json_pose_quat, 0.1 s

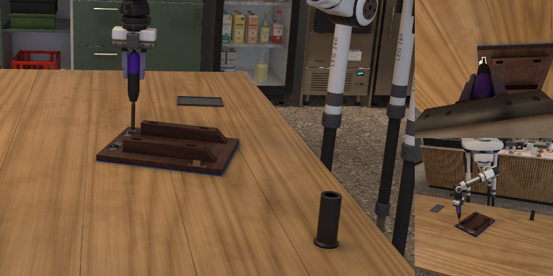R 717 -284 174, 1 0 -100, -84 55 0, 32. Base. Camera 1517 1317 591, -52 -80 -31, -85 53 5
{"arm": {"position": [0.717, -0.284, 0.174], "rotation": [0.003, -0.476, 0.879, 0.000], "gripper": 0.032}, "base": [0.000, 0.000, 0.000]}

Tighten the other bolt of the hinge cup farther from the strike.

{"arm": {"position": [0.718, -0.284, 0.167], "rotation": [0.002, -0.475, 0.880, -0.001], "gripper": 0.000}}
